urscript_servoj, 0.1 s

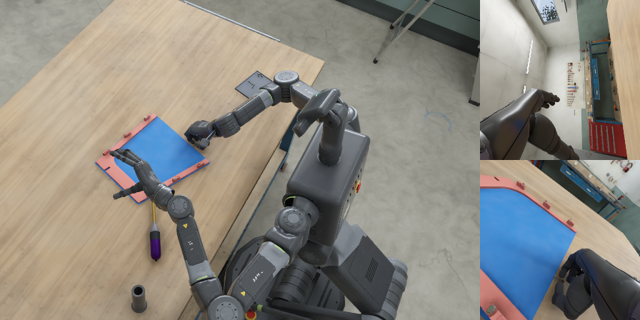R joints 73 34 -81 110 30 -85 86, 527 -103 -5, 4 5 -100, 98 -19 3, 1, tips 17 35 106, 18 59 107, 6 43 74, -10 40 66, -21 39 59. L joints 92 84 -72 127 19 -34 20, 557 335 327, 88 33 -33, -46 75 -48, 96, tips 15 12 123, 21 -106 124, 4 -107 125, -13 -107 121, -27 -101 104. Torso joints 190. Base. Camera 1 1030 1631, 17 -57 -80, -89 -44 12
servoj([1.2761, 0.6018, -1.4086, 1.9204, 0.5159, -1.4866, 1.5033]) # right
rq_move(251) # right
set_thumb([0.017, 0.035, 0.106]) # right
set_index([0.018, 0.059, 0.107]) # right
set_middle([0.006, 0.043, 0.074]) # right
set_ring([-0.010, 0.040, 0.066]) # right
set_little([-0.021, 0.039, 0.059]) # right
servoj([1.6069, 1.4618, -1.2508, 2.2143, 0.3270, -0.5881, 0.3472]) # left
rq_move(0) # left
set_thumb([0.015, 0.012, 0.123]) # left
set_index([0.021, -0.106, 0.124]) # left
set_middle([0.004, -0.107, 0.125]) # left
set_ring([-0.013, -0.107, 0.121]) # left
set_little([-0.027, -0.101, 0.104]) # left
set_torso([0.190])
set_base([0.000, 0.000, 0.0000])

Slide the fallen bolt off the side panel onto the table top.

servoj([1.2674, 0.6026, -1.4145, 1.9163, 0.5088, -1.4791, 1.5044]) # right
rq_move(255) # right
set_thumb([0.017, 0.037, 0.105]) # right
set_index([0.018, 0.057, 0.107]) # right
set_middle([0.006, 0.043, 0.073]) # right
set_ring([-0.010, 0.040, 0.065]) # right
servoj([1.6080, 1.4603, -1.2506, 2.2130, 0.3296, -0.5885, 0.3448]) # left
set_ring([-0.013, -0.106, 0.121]) # left
set_little([-0.029, -0.105, 0.102]) # left
set_base([0.000, 0.000, 0.0001])
